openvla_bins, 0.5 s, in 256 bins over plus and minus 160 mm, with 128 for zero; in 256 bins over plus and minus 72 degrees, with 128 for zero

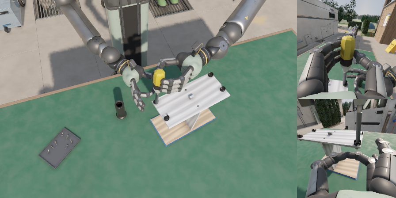R 24 -25 800, 75 63 -19, -65 66 -37, 0, tips 0 -8 128, 23 78 145, 0 5 130, -23 77 145. L 38 -60 642, -83 48 -30, -56 -73 40, 27, tips 0 24 145, 23 -20 146, 0 -20 146, -23 -20 147. Base. Camera 1634, 2 -49 -87

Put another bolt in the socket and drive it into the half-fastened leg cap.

110 128 129 124 118 124 0 128 122 130 128 143 119 128 139 131 128 143 120 123 119 132 120 132 126 24 128 128 128 128 128 128 128 128 128 128 128 128 128 128 128
